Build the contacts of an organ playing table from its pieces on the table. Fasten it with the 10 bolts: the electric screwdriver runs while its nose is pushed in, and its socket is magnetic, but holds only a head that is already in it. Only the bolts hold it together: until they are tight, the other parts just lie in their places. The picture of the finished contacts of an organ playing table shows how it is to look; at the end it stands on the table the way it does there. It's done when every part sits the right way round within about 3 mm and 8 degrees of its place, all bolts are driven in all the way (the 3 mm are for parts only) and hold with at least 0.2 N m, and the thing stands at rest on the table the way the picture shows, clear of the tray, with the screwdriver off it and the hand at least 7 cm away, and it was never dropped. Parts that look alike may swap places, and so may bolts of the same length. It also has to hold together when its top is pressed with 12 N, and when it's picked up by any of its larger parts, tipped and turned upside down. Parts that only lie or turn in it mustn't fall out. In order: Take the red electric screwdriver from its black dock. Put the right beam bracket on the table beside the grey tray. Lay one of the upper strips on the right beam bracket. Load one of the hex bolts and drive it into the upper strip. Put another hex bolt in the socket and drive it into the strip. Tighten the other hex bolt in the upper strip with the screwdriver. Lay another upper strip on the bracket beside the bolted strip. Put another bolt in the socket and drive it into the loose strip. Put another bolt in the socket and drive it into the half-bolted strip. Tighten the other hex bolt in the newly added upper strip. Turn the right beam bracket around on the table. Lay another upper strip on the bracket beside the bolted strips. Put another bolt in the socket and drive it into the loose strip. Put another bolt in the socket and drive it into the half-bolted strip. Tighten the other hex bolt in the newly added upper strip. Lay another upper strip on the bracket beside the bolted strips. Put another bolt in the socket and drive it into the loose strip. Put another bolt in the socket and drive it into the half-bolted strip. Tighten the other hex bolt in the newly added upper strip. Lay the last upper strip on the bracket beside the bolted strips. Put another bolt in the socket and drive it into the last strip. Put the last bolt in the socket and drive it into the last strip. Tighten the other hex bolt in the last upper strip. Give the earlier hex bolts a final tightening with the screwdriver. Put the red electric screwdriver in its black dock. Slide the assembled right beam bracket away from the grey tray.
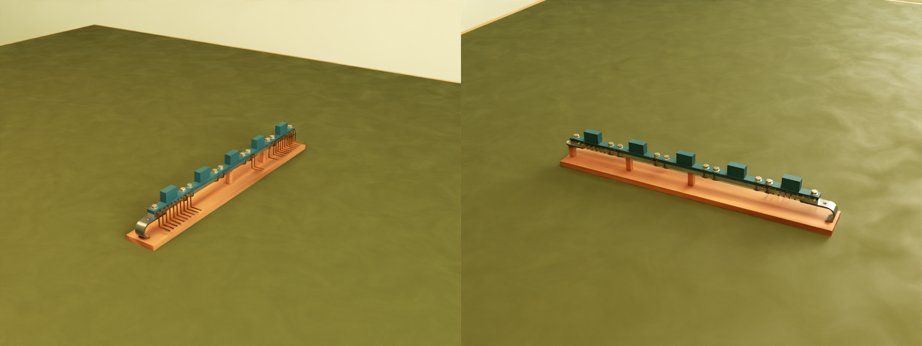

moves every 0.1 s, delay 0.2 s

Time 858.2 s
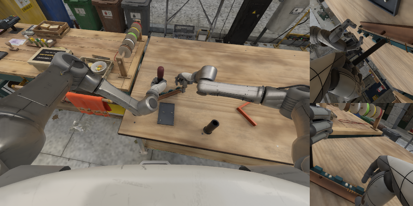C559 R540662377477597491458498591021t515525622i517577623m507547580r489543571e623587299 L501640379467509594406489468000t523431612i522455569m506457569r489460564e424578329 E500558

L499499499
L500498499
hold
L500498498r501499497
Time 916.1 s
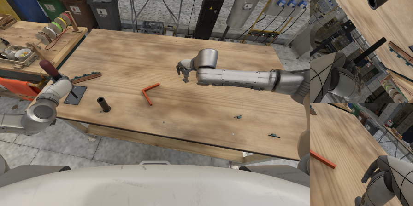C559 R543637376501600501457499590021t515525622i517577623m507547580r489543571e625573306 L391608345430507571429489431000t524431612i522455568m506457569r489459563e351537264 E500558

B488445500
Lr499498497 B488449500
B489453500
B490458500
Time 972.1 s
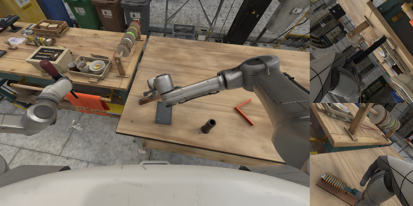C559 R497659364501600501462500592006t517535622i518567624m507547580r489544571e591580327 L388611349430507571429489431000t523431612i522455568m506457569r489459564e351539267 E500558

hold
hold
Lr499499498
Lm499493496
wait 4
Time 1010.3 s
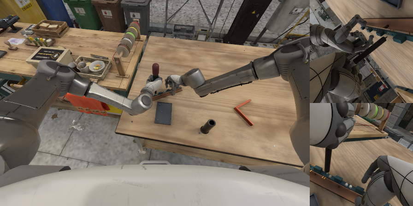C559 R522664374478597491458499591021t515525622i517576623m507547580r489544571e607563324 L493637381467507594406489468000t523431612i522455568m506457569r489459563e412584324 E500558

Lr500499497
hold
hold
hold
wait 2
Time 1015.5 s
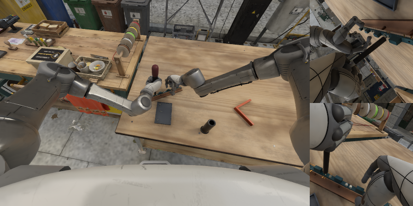C559 R522664374478597491458499591021t515525622i517576623m507547580r489544571e607563324 L493639380467507594406488468000t523432612i522455568m506457569r489459563e412586324 E500558

hold
Li500500499
hold
hold
hold
Lr499499497
hold
hold
hold
hold
hold
Lr500498498
hold
Lr501498498
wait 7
Lr499499497
hold
hold
hold
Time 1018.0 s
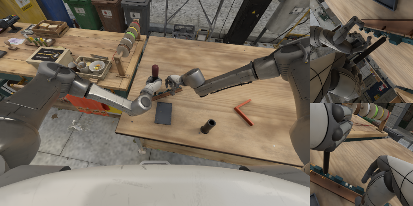C559 R522664374478597491458499591021t515525622i517576623m507547580r489544571e607563324 L493639380467507594406488468000t523431612i522455568m506457569r490459563e412586324 E500558

hold
hold
hold
Lr500498498
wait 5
Li501499499
hold
hold
Li500500499
hold
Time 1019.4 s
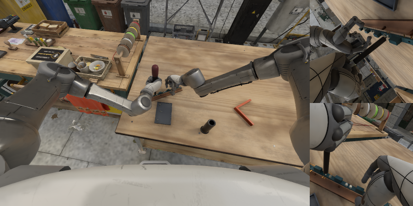C559 R522664374478597491458499591021t515525622i517576623m507547580r489544571e607563324 L493639380467507594406488468000t524431612i522455568m506457569r489459563e412586324 E500558

Li499500499
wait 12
Lr500499497
Li499501499
hold
hold
hold
Li500500499
hold
hold
Lr500498498
hold
hold
hold
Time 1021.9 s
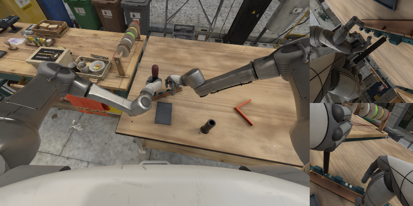C559 R522664374478597491458499591021t515525622i517576623m507547580r489544571e607563324 L493639380467507594406488468000t523432612i522455568m506457569r489459563e412586324 E500558

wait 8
L500499500500499500500
L500499501
L499499500i500499499
L499500499
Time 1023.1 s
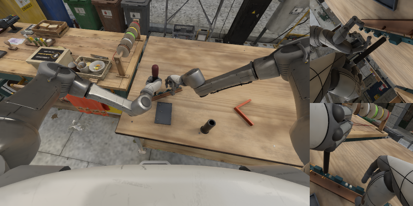C559 R522664374478597491458499591021t515525622i517576623m507547580r489544571e607563324 L493639380466506594406488467000t523432612i522455568m506457569r489459563e412586324 E500558

Lm500493496
hold
L499500499
hold
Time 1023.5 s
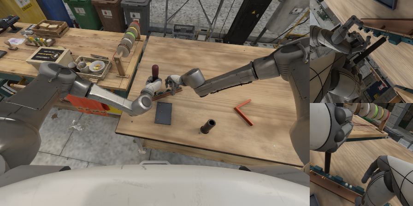C559 R522664375478597491458499591021t515525622i517576623m507547580r489544571e607563324 L493639381466506594406488467000t523431612i522455568m506457569r489459563e412586324 E500558

hold
hold
Li500500499
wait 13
Li500501499r499499497
Lm500493495
hold
hold
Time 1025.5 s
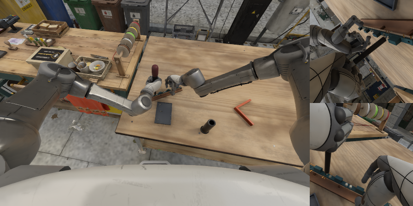C557 R524660381478597491457499590021t515525622i517576623m507547580r489544571e609558331 L494635387465507593407488466000t523432612i522455568m506457569r489459563e414582329 E500558

hold
Lr500498498
hold
hold
hold
Lr500498498
Li499500499
hold
Lm500492496
hold
Li500500499r501498498
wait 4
Lr499499498
Lm499493496
hold
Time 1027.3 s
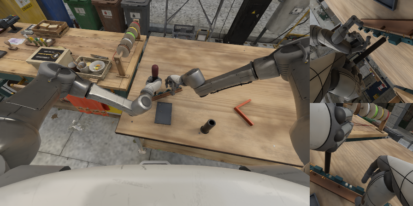C557 R524660381478597491457499590021t515525622i517576623m507547580r489544571e609558331 L494635387465507593407488466000t523432612i522455568m505456569r489459563e414582329 E500558

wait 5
L500498499i500500499m500493495
L500497498
Lr500498498
hold
Lm500493496
hold
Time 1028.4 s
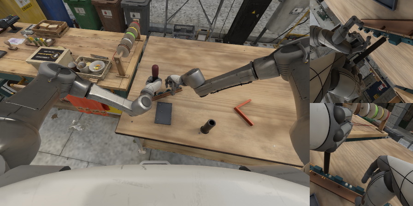C559 R522664374478597491458499591021t515525622i517576623m507547580r489544571e607563324 L493639380466506594406488467000t523432612i522455568m506457569r489459563e412586323 E500558

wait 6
Lr500499497
hold
hold
hold
hold
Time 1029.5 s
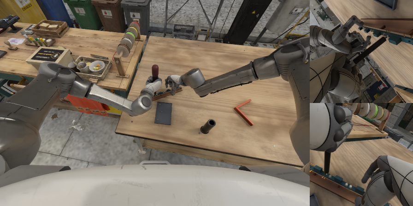C559 R522664374478597491458499591021t515525622i517576623m507547580r489544571e607563324 L493639380466506594406488467000t523432612i522455568m506457569r489459563e412586324 E500558

hold
hold
hold
Lr500498498
hold
hold
hold
hold
Lm500493495
hold
hold
hold
hold
Lr499498497
hold
hold
hold
hold
Lm500493496
hold
hold
Lr500498498
hold
hold
hold
hold
hold
Lr500498497
hold
hold
hold
Lm499493496
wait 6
Lr500499498
hold
hold
Lm500493496
hold
hold
hold
hold
Lm500493495
hold
hold
hold
hold
Lr500498498
hold
hold
hold
hold
hold
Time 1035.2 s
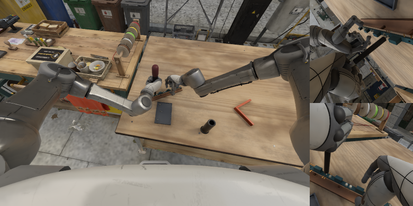C559 R522664374478597491458499591021t515525622i517576623m507547580r489544571e607563324 L493639380466506594406488467000t523432612i522455568m506457569r490459563e412586324 E500558

Lr500498497
hold
Lm500493496
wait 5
Li499499499r499498498
hold
hold
hold
Li500500499
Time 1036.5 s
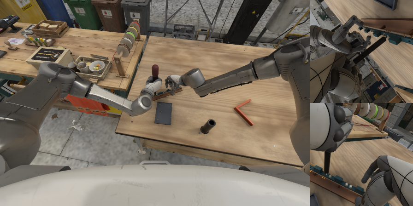C559 R522664374478597491458499591021t515525622i517576623m507547580r489544571e607563324 L493639380466506594406488467000t523431612i522455568m506457569r489459563e412586324 E500558

hold
L499500498
hold
L500500499
Lr500499497
hold
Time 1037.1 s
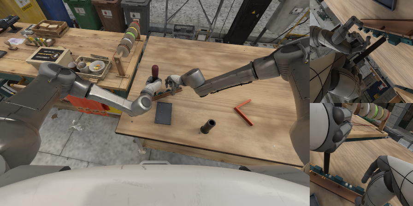C557 R524660381478597491457499590021t515525622i517576623m507547580r489544571e609558330 L494635386465506594407488466000t523431612i522455568m506457569r489459563e414582329 E500558

hold
hold
Li500500499
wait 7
Lr501498498
Lm499493495
hold
hold
hold
Lr499498497
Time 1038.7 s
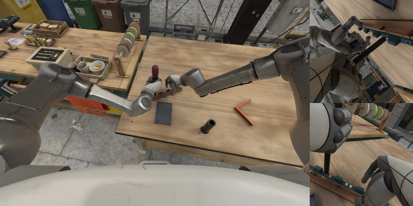C559 R522664374478597491458499591021t515525622i517576623m507547580r489544571e607563324 L493639380466506594406488467000t523432612i522455568m505457569r490459563e412586323 E500558

hold
Lm500493496
hold
hold
hold
hold
hold
hold
hold
hold
hold
Lr500499498
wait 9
Lm500493495
hold
hold
hold
hold
L499499499
hold
L500500499i500500499
L500500499
Lr499498497
L499499499
L499500498
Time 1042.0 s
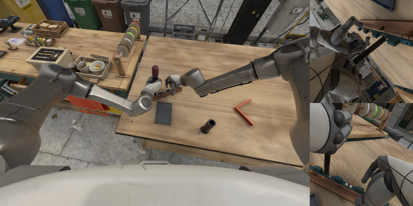C559 R522664374478597491458499591021t515525622i517576623m507547580r489544571e607563324 L493640380466506594406488467000t523432612i522455568m506457569r489459563e412587323 E500558

Lm500493496
L500500499
L500500499r500498498
hold
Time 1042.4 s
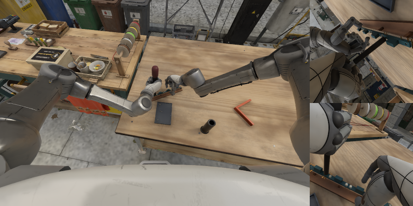C559 R522664374478597491458499591021t515525622i517576623m507547580r489544571e607563324 L492640380466506594406488467000t523432612i522455568m506457569r489459563e412587323 E500558

hold
hold
Lr500498497
hold
hold
hold
hold
Lr500498498
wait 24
Li499501499
hold
hold
hold
hold
hold
Li500500498m499493495
hold
hold
hold
hold
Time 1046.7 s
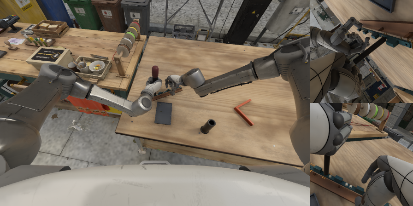C557 R524660381478597491457499590021t515525622i517576623m507547580r489544571e609558330 L494636386465507594407488466000t523432612i522455568m506457569r489459563e414583329 E500558

Li500500499m500493496r500499498
hold
L500500499
L500501499
hold
L499501499
L499501499
hold
L499501499
hold
L500501499
hold
L500502498m501493496
hold
